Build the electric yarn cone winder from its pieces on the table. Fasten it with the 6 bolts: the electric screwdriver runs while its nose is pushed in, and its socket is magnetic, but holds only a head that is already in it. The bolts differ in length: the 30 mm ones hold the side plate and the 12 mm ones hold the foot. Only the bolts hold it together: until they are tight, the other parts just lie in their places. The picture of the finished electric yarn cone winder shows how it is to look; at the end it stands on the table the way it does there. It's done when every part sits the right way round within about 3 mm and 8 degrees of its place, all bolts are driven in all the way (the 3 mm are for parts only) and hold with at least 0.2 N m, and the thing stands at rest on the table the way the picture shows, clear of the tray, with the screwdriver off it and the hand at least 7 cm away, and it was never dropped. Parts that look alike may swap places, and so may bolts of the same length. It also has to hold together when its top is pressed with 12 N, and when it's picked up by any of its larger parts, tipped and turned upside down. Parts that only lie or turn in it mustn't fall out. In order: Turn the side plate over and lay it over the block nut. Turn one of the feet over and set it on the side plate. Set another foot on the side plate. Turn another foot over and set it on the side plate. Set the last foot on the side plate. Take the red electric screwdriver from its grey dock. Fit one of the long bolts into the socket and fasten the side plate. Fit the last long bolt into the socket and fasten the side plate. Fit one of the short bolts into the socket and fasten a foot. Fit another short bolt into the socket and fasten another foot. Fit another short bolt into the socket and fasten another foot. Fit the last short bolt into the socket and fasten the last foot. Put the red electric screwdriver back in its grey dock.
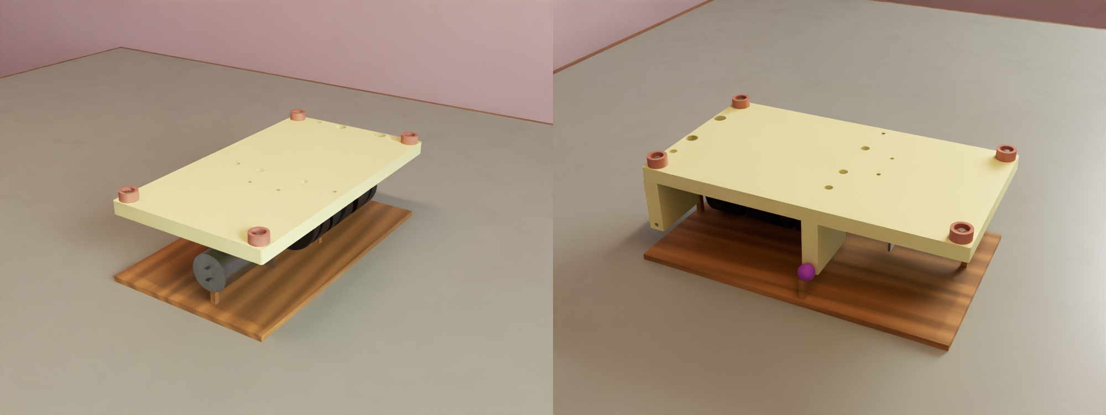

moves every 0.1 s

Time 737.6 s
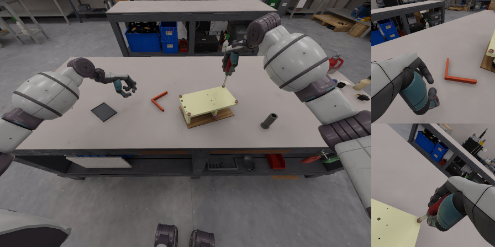C554 R559598419502600500479500598021t520536653i534577655m509577654e619578300 L418626401538590480467494406004t525459633i526424636m509446593e349588282 E508554

R501506501
hold
R500505502
Rt504526492
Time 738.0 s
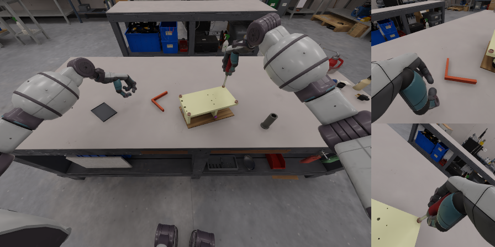C554 R559598420501600500479500598021t520535653i534577654m509577654e619578300 L418626401538590480467494406004t525459633i526424636m509446593e349588282 E508554

hold
R500505500
hold
hold
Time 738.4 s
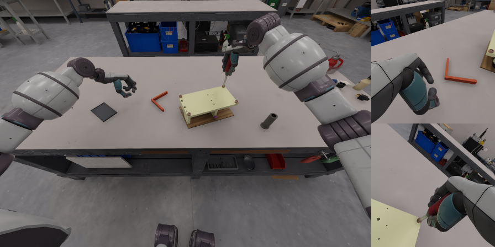C554 R559598420501600499479501598021t520535653i534577654m509577654e619578300 L418626401538590480467494406004t525459633i526424636m509446593e349588282 E508554

hold
hold
hold
R500505500
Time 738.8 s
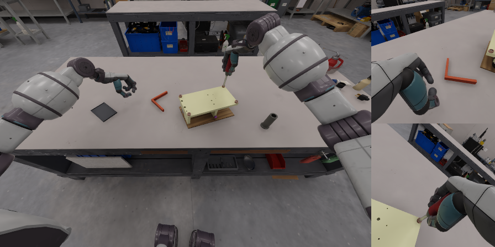C554 R559598420501600500479501598021t520535653i534577654m509577654e619578300 L418626401538590480467494406004t525459633i526424636m509446593e349588282 E508554

hold
hold
hold
R500505500
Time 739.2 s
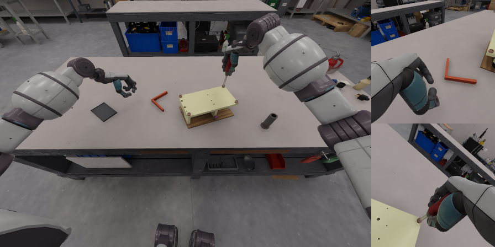C554 R559598420502600500479501598021t520535653i534577654m509577654e619578300 L418626401538590480467494406004t525459633i526424636m509446593e349588282 E508554

hold
hold
hold
R500505500
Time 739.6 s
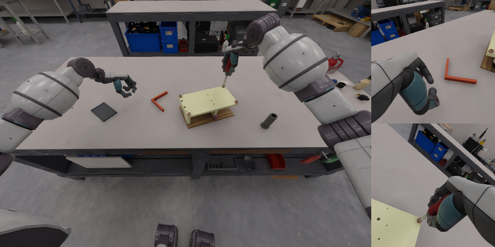C554 R559599419502600500479501598021t520535653i534577654m509577654e619578300 L418626401538590480467494406004t525459633i526424636m509446593e349588282 E508554

hold
R500506500
hold
hold
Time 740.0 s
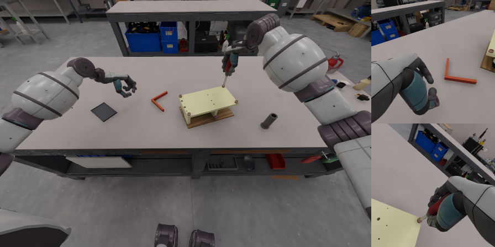C554 R559599419502600500479501598021t519535653i534577654m509577654e619578300 L418626401538590480467494406004t525459633i526424636m509446593e349588282 E508554

hold
hold
R500506501
hold
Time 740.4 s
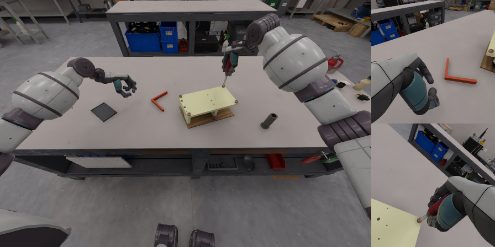C554 R559599420502600500479501598021t520535653i534577654m509577654e619578300 L418626401538590480467494406004t525459633i526424636m509446593e349588282 E508554

hold
R500505500
hold
R501506500t507527492
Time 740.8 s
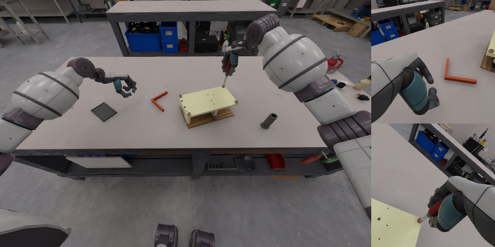C554 R559599419501600500478501598021t513536652i534575654m509579654e619578300 L418626401538590480467494406004t525459633i526424636m509446593e349588282 E508554

Rt513527492m500490496
hold
hold
Rt507527492m500492497
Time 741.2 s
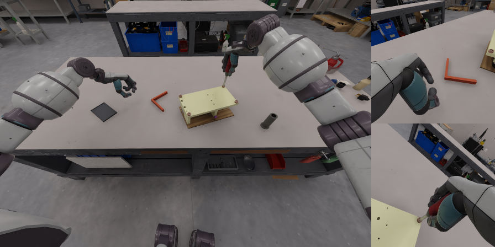C554 R559599420501600500479501598021t519535653i534577654m509577653e619578300 L418625401538590480467494406004t525459633i526424636m509446593e349588282 E508554

hold
hold
hold
hold
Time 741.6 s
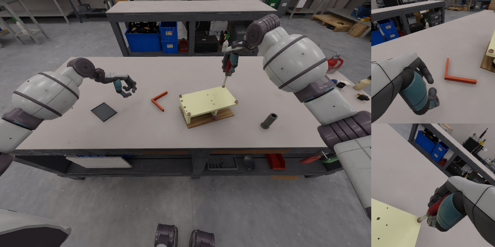C554 R559599420502600500479501598021t519535653i534577654m509577653e619578300 L418626401538590480467494406004t525459633i526424636m509446593e349588282 E508554

hold
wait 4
R499503500
R499498500
R499489500
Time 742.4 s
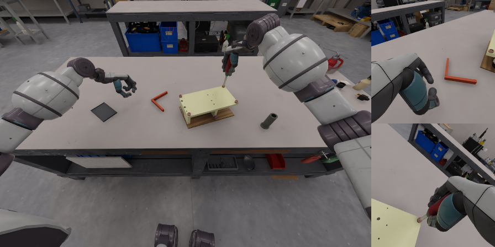C554 R559598419502600500479501598021t519535653i534577654m509577654e619578300 L418626401538590480467494406004t525459633i526424636m509446593e349588282 E508554

R501479499500499501500
R509470489501497501500
R521469476502494502500i497485495
R532479464501494502500
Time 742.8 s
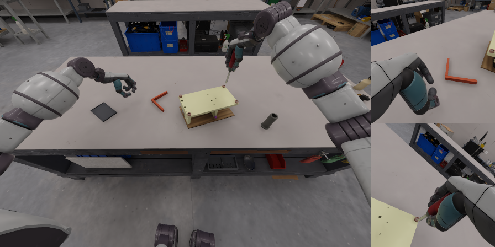C554 R563589415501600501475499597022t521536653i534578655m509577654e624575297 L418626401539590480467494406004t525459633i526424636m509446593e349588281 E508554

R537487460501495502500
R539494459500497501500
R539499458499498500500 L500501500
R539501458
